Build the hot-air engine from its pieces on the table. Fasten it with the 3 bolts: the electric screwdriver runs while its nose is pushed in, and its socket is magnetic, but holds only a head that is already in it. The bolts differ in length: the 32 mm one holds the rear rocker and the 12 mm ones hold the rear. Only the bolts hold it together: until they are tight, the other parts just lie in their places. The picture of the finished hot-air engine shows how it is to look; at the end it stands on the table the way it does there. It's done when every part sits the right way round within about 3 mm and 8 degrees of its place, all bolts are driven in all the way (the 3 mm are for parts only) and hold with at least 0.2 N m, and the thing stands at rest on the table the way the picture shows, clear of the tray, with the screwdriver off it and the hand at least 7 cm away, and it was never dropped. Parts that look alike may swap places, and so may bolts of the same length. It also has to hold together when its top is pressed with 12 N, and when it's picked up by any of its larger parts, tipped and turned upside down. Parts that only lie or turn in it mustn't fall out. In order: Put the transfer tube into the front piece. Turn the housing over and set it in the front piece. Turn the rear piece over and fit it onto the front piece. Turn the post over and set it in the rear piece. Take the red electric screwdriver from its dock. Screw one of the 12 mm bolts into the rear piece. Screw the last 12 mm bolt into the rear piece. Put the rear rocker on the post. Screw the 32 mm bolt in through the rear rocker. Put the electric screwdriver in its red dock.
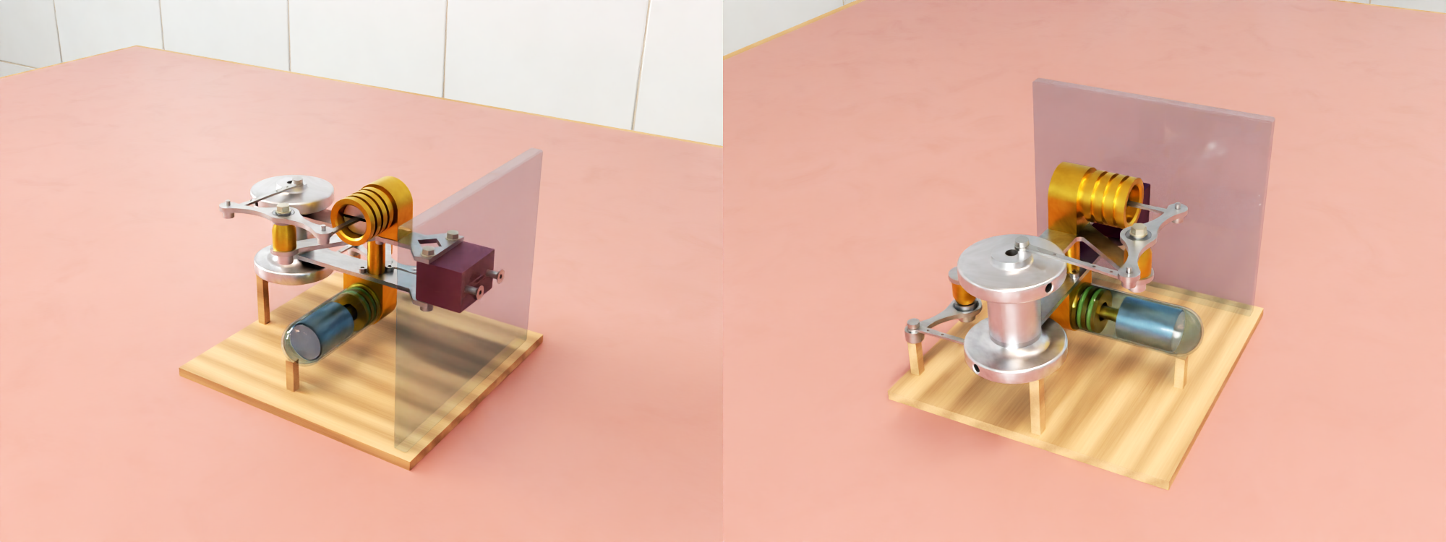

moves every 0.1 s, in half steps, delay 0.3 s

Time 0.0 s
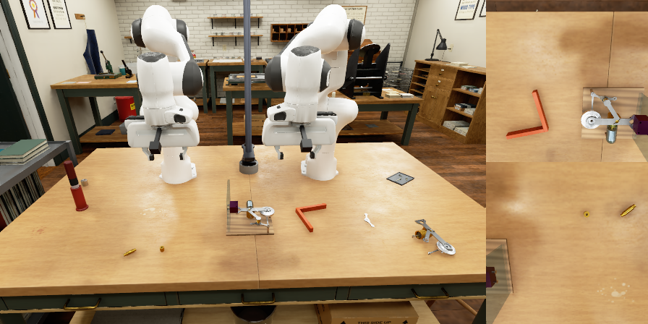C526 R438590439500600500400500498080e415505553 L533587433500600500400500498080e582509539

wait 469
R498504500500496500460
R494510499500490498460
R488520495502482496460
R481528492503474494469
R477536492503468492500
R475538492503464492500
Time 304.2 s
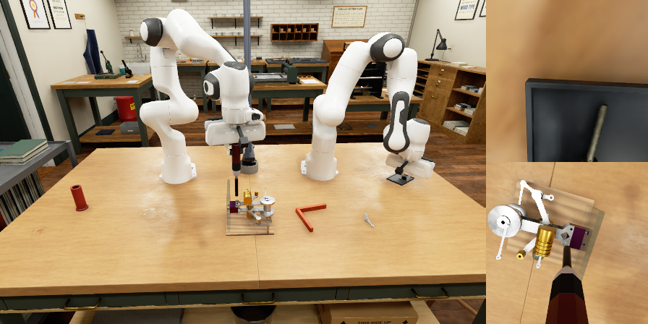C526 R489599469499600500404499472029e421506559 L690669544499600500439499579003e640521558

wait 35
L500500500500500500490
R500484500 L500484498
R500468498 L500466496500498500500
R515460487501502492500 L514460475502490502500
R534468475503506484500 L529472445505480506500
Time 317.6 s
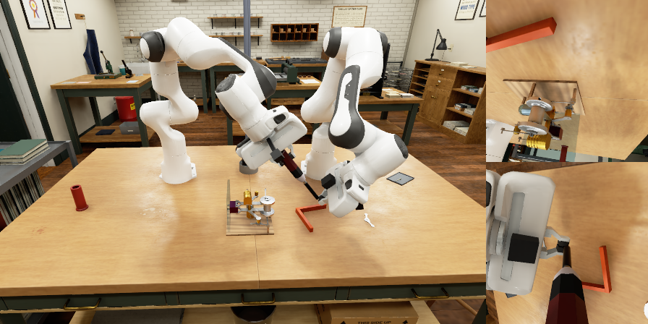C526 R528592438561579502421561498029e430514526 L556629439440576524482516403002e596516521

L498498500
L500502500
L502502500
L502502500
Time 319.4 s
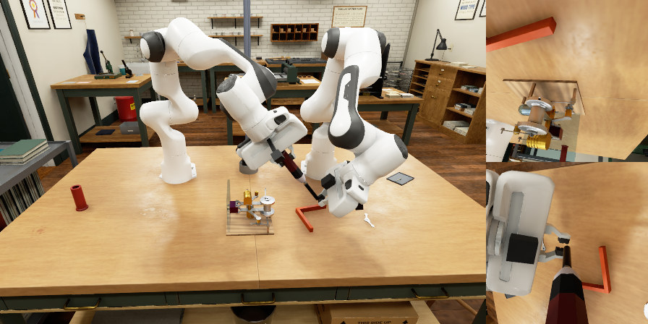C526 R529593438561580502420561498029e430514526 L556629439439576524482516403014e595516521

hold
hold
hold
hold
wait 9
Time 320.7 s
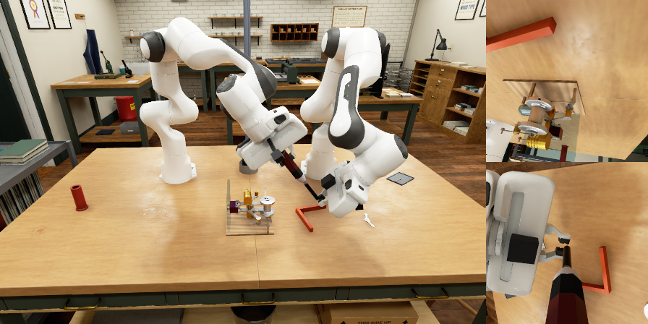C526 R529593438561580501420561498029e430514526 L556629439439576524482516403014e595516521

hold
hold
hold
hold
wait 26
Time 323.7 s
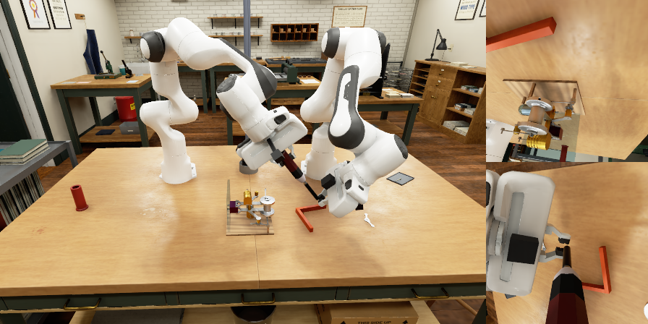C526 R529593438561580501420561498029e430514526 L556629439439576524482516403014e595516521

hold
R496494500 L504496500
R484484503500500502500 L518484494
R469476511501500506500 L529476491498502500520
R452482524500500518500 L534478493494508501500
R439496539498500528500 L528488500490516501500
R432500548499500536500 L522500502482522504500
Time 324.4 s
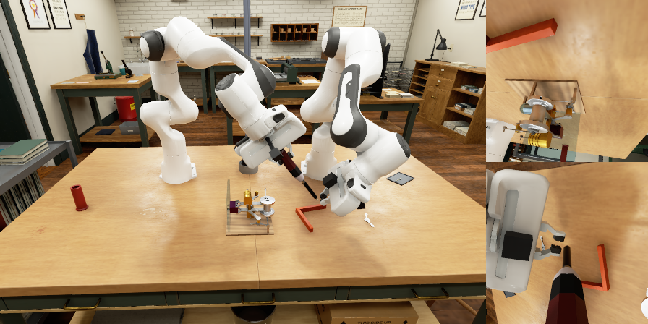C526 R524590440558582502418558499029e429513529 L560626438440576524480515403014e595516522

R424498549499500538500 L517508507478528504500
R420496551500498540500 L515512509476530502500
R418494551500498540500 L515510507476532502500
R418494549500500540500 L515510507476530502500
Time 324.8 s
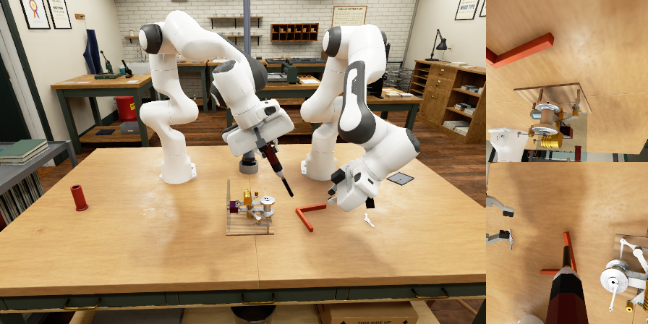C526 R512590448539592501408539499029e425508540 L564626439441577524466504406034e596515523

R423498543499500538500 L515510509476530504500
R435504538499500532500 L515510511476532502500
R450516528500500524500 L515512509476532502500
R469534517501500514500 L513512509476532502500
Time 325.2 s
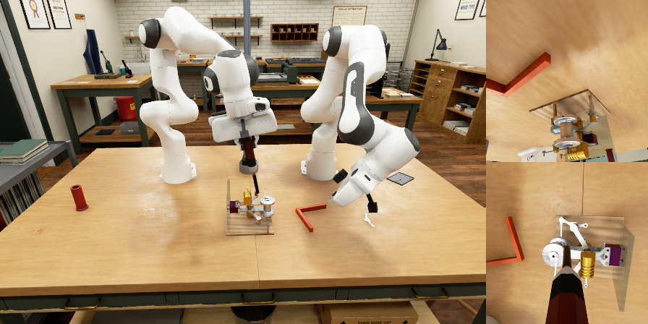C526 R494589459509600500400509498029e422506552 L568628441445580523444485419034e597514524

R484544505501500508500 L515512509478532502500
R494540501 L515508507478532502500
R498526500 L515510507478532502500
R500512500 L515512507478532502500
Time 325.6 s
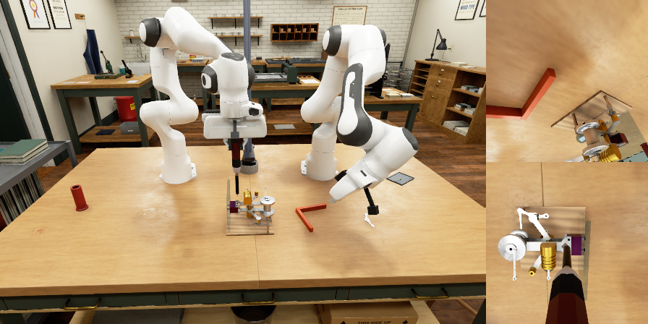C526 R488596462499600500400499498029e422506555 L571631443449583522427471438034e597514525

L515512509480532502500
L515510509480532502500
L515510509480534502500
L515512509480534502500
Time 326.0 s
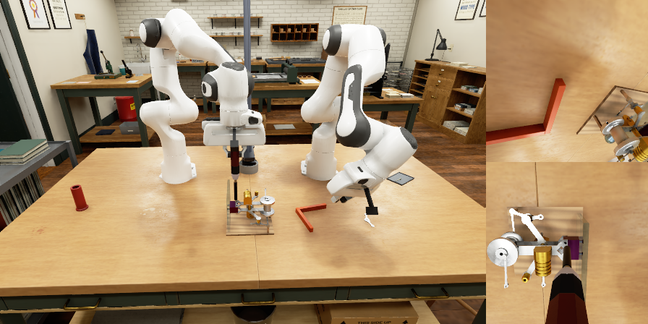C526 R488599462499600500400499498029e422506553 L574633444452585520416462462034e597513526

L515510509478534502500
L515510509480534502500
L515512509480534500500
L515512507482534500500
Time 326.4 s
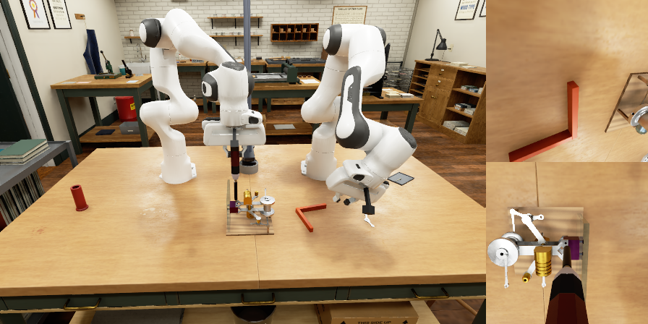C526 R488599462499600500400499498029e422506553 L577635446455587519411457487034e597513527

L515510509482534502500
L515508509482534502500
L515510511482534500500
L515510509482534500500
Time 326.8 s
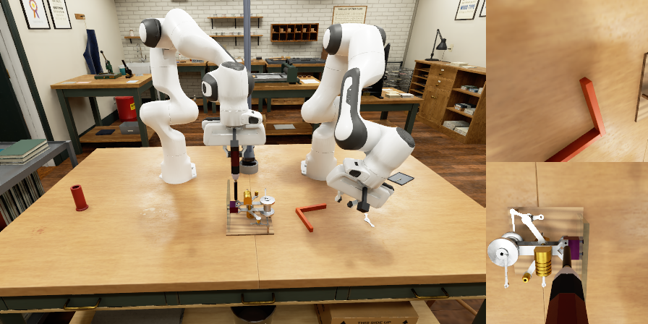C526 R488599462499600500400499498029e422506553 L580638448459590517412456520034e598513528

L517512509484536499500
L517512509484536499500
L515512509484536499500
L515512509484534501500
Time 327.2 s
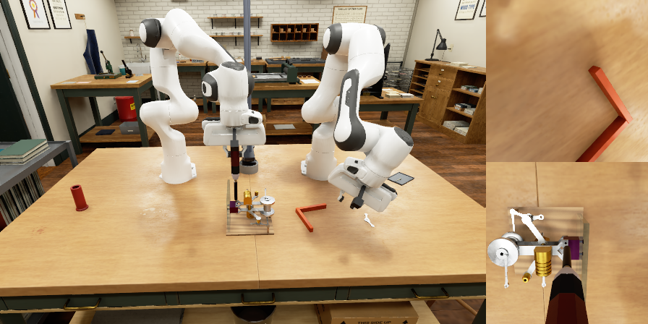C526 R488599462499600500400499498029e422506553 L583640449463592516421460547034e598512529

L515510509484536499500
L515510511484536499500
L515508511486536499500
L515510509486536499500
